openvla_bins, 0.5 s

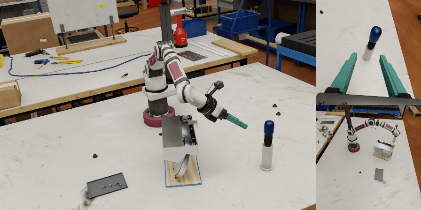R 295 64 1139, 82 41 39, 28 31 -91, 50. Camera 818, -10 -89 -45

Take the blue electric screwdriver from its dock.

162 153 137 153 145 121 159
